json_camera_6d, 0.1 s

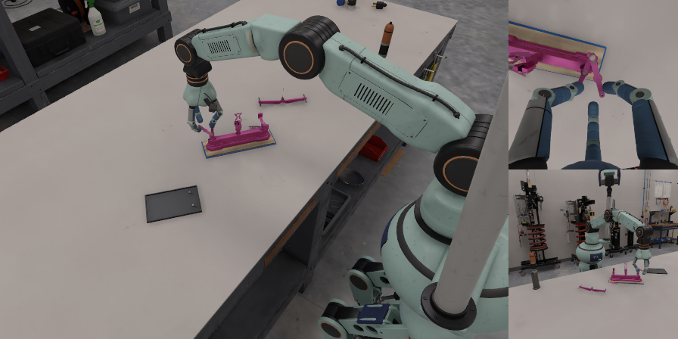R -156 -141 1167, 0 69 72, -100 0 0, 32, tips 0 -25 147, 21 12 147, -20 12 146. Base. Camera 836, -1 -69 -73
{"arm": {"position": [-0.156, -0.141, 1.167], "rotation": [0.000, 0.722, -0.692, -1.000, 0.003, 0.003], "gripper": 0.032, "thumb": [0.000, -0.025, 0.147], "index": [0.021, 0.012, 0.147], "middle": [-0.020, 0.012, 0.146]}, "base": [0.000, 0.000, 0.000]}

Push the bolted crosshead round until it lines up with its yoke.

{"arm": {"position": [-0.155, -0.142, 1.168], "rotation": [0.003, 0.722, -0.692, -1.000, 0.005, 0.001], "gripper": 0.030, "thumb": [0.000, -0.023, 0.146], "index": [0.019, 0.009, 0.146], "middle": [-0.021, 0.012, 0.146]}, "base": [0.000, 0.000, 0.000]}
